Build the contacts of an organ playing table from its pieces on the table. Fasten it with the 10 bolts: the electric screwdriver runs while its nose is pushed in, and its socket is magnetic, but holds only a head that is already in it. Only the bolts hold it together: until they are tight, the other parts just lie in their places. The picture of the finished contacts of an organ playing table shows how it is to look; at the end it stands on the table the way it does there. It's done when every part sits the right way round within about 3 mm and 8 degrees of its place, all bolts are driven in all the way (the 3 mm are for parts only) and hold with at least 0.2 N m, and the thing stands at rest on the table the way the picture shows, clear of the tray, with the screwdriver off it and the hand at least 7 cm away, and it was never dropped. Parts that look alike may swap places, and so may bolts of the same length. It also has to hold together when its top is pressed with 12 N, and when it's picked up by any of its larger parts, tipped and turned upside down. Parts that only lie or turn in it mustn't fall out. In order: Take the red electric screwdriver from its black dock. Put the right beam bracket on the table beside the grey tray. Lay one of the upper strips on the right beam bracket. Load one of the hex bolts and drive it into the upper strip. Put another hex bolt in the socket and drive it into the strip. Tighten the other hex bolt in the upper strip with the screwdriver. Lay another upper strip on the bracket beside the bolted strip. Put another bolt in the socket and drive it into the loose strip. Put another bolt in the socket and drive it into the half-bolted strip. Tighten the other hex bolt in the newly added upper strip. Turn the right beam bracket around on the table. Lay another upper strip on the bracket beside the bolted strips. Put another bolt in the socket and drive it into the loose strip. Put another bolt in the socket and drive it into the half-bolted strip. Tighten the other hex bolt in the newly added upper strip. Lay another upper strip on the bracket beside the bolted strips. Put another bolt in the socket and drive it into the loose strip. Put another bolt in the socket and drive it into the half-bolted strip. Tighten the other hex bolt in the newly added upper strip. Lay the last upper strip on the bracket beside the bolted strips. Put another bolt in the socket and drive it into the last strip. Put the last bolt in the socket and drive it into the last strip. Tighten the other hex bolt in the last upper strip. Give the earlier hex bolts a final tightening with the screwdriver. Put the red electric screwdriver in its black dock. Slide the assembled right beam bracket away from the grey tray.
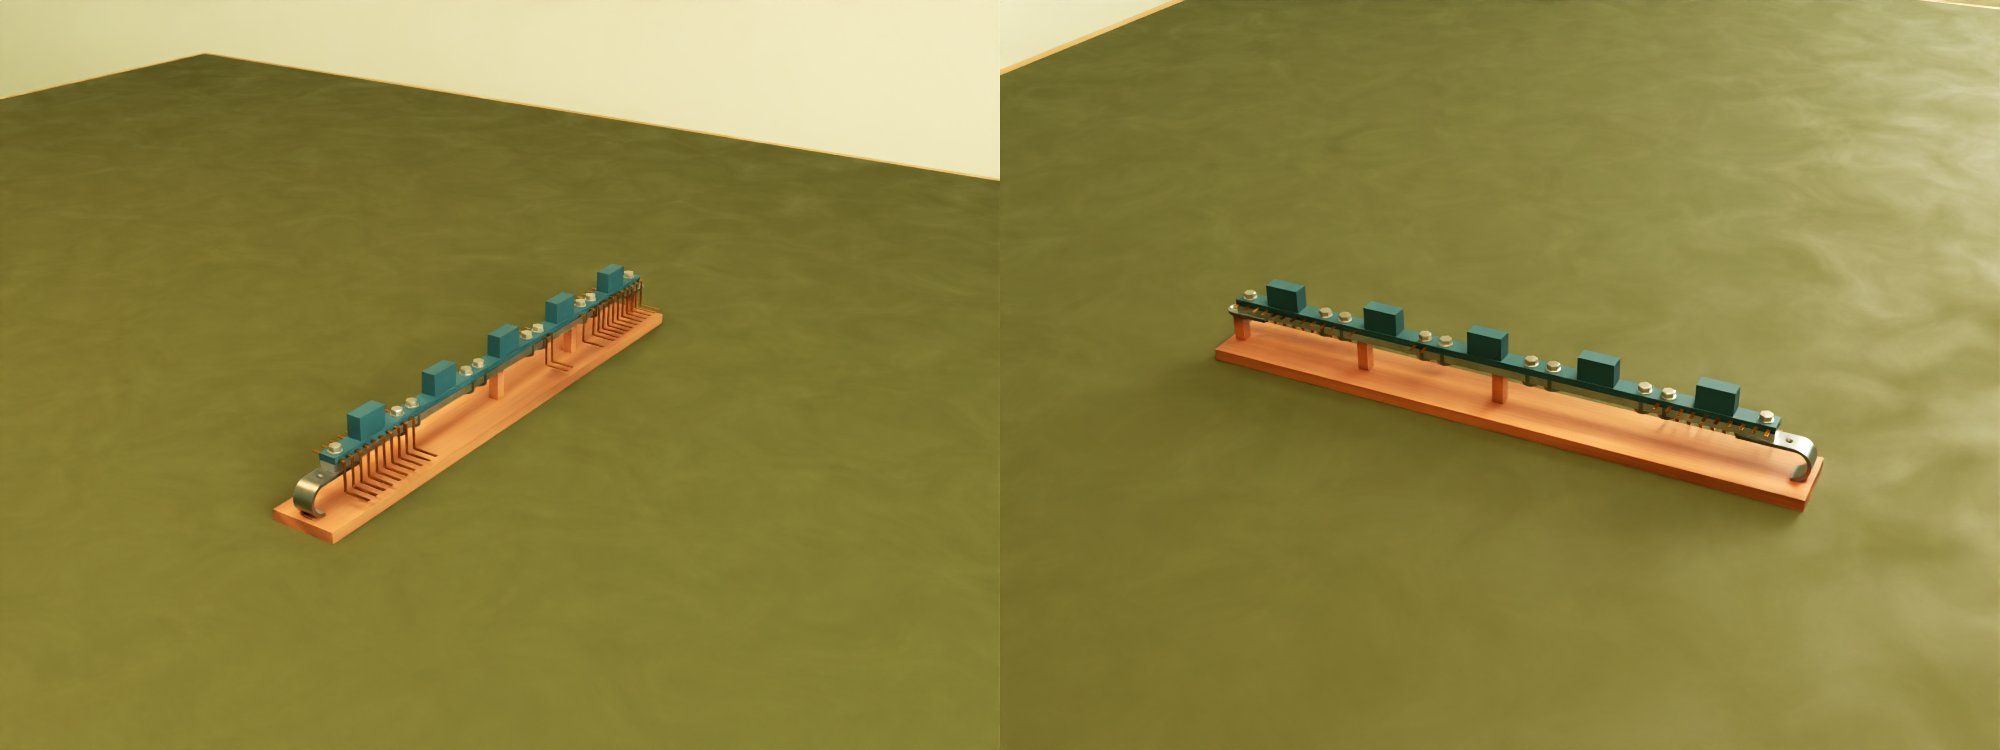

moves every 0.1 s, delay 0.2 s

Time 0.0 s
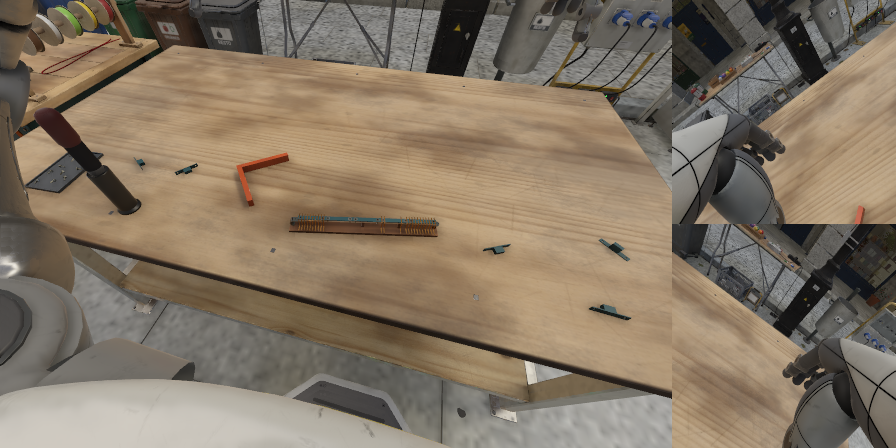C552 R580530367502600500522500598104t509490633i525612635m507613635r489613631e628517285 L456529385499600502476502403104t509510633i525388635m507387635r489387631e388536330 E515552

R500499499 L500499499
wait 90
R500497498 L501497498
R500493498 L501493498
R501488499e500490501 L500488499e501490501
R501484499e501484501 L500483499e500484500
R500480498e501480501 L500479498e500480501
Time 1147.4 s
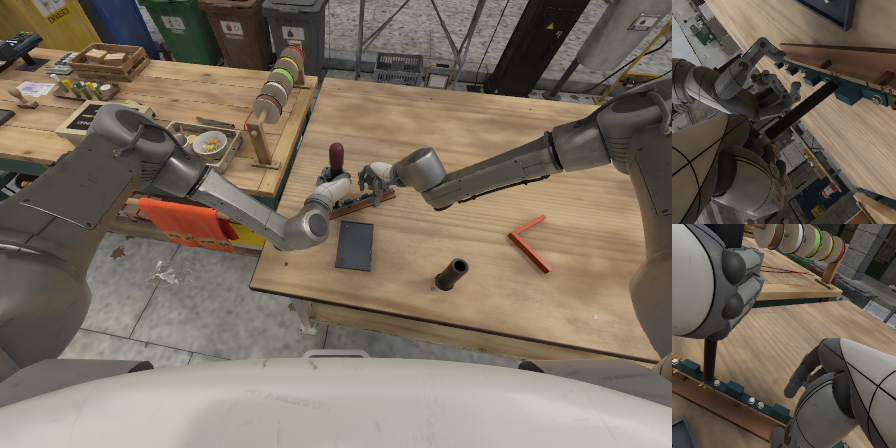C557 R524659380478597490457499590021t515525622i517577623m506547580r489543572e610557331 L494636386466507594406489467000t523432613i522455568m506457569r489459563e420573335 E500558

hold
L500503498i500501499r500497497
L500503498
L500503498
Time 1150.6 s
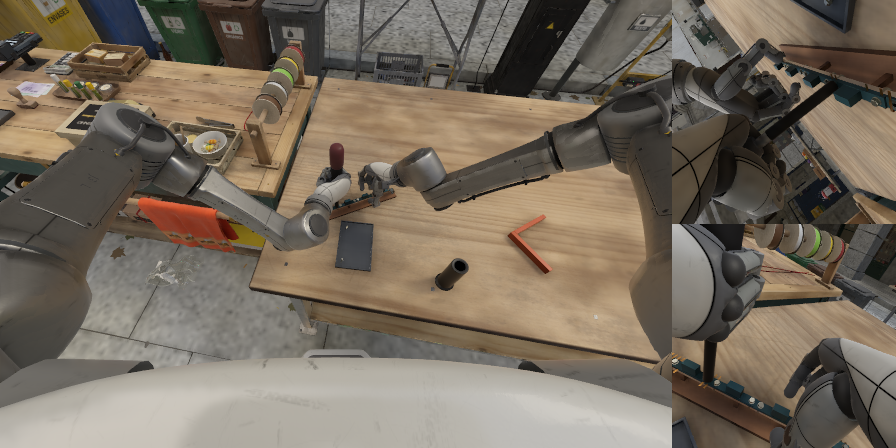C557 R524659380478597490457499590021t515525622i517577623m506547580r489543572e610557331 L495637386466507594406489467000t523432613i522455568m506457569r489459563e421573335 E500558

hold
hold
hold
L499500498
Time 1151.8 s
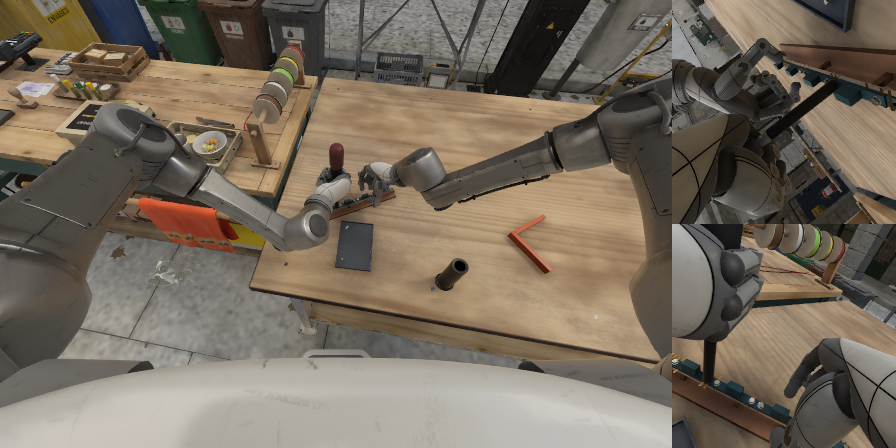C557 R524659380478597490457499590021t515525622i517577623m506547580r489543572e610557331 L494636386466507594406489467000t523432613i522455568m506457569r490460563e421573335 E500558

hold
Li500500498
hold
Lr500497497
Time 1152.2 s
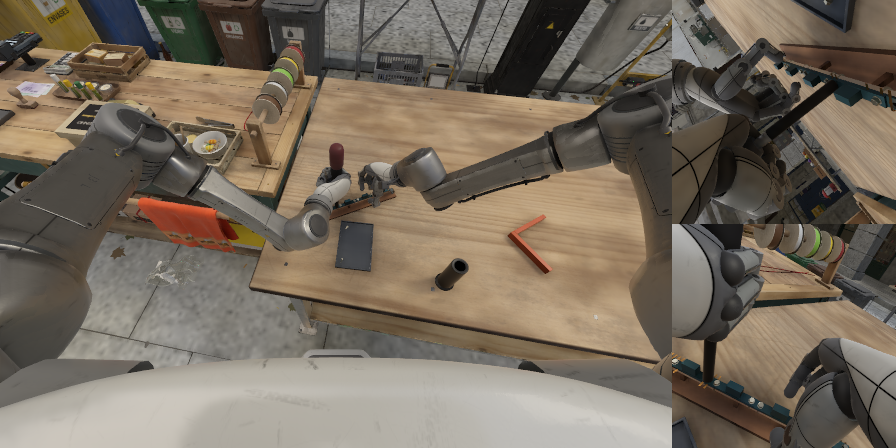C557 R524659380478597490457499590021t515525622i517577623m506547580r489543572e610557331 L494636386466507594406489467000t523432613i522455568m506457569r489460563e421573335 E500558

Lm501493496
hold
hold
L500500499
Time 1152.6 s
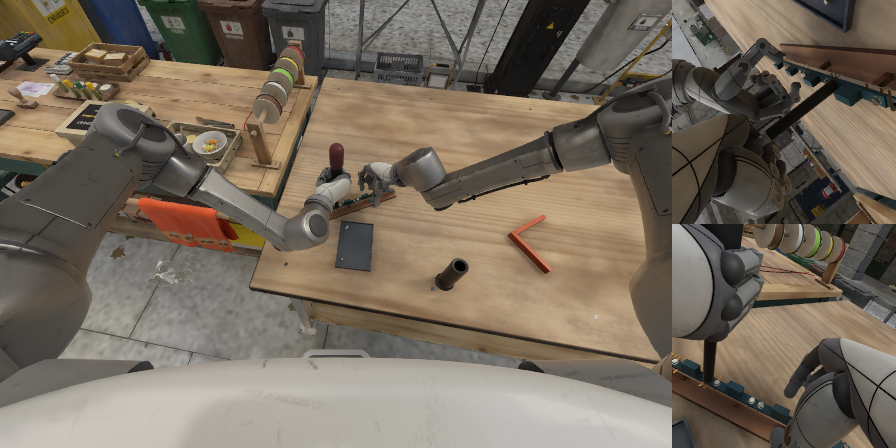C557 R524659380478597490457499590021t515525622i517577623m506547580r489543572e610557331 L494636386466507594406489467000t523432613i522455568m506457569r489459563e421573335 E500558

hold
hold
Li500500499m499493495
hold
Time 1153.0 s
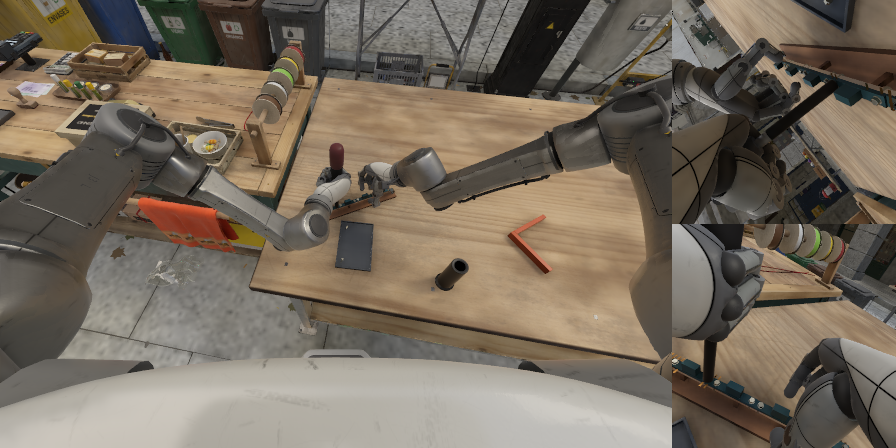C557 R524659380478597490457499590021t515525622i517577623m506547580r489543572e610557331 L495636386466507594406489467000t523432613i522455568m506457569r489460563e421573335 E500558

hold
hold
hold
hold
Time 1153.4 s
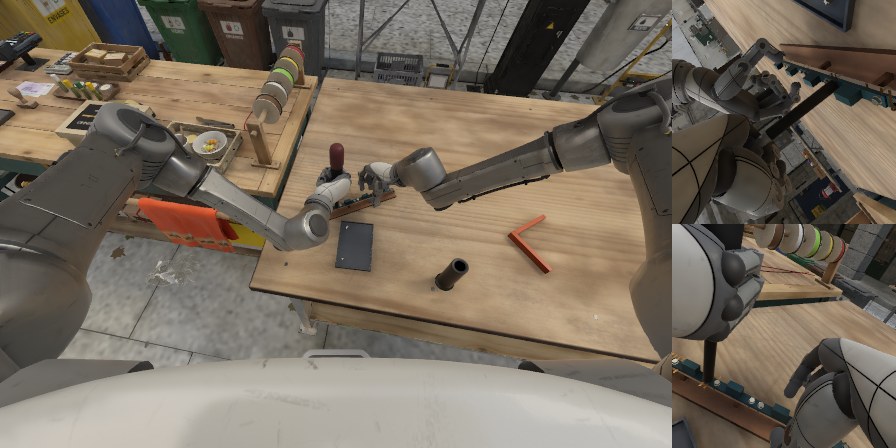C557 R524659380478597490457499590021t515525622i517577623m506547580r489543572e610557331 L495636386466507594406489467000t523432613i522455568m506457569r489460563e421573335 E500558

hold
hold
hold
hold
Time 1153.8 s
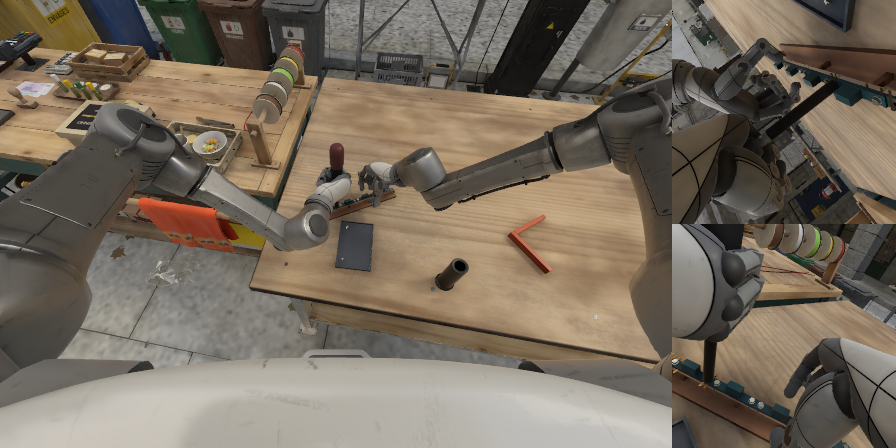C557 R524659380478597490457499590021t515525622i517577623m506547580r489543572e610557331 L495636386466507594406489467000t523432613i522455568m506457569r489460563e421573335 E500558

hold
hold
hold
hold
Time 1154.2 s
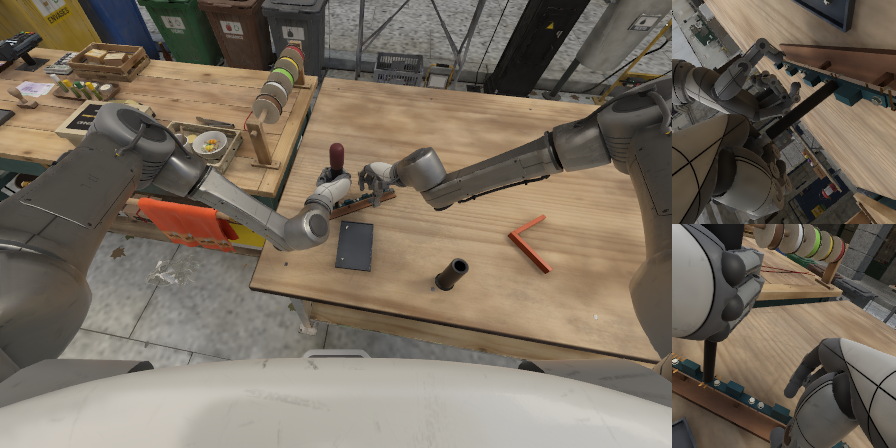C557 R524659380478597490457499590021t515525622i517577623m506547580r489543572e610557331 L495636386466507594406489467000t523432613i522455568m506457569r489460563e421573335 E500558

Lr500496497
hold
hold
hold
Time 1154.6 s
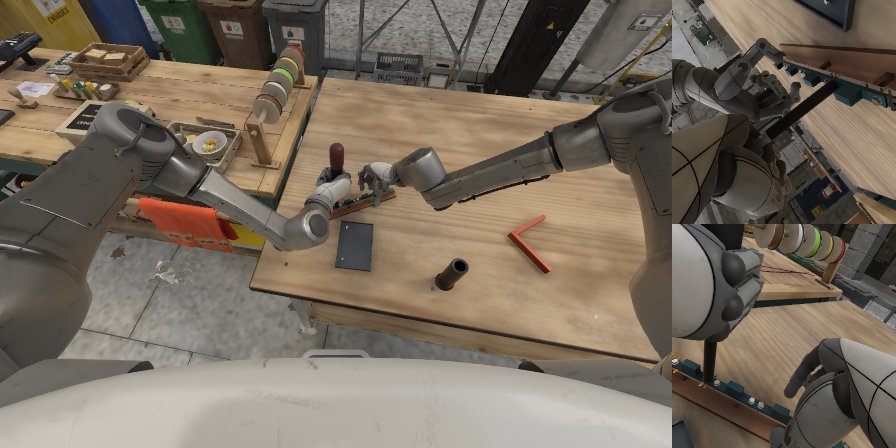C557 R524659380478597490457499590021t515525622i517577623m506547580r489543572e610557331 L495636386466507594406489467000t523432613i522455568m506457569r489459563e421573335 E500558

hold
hold
Li499500499m501493496
hold
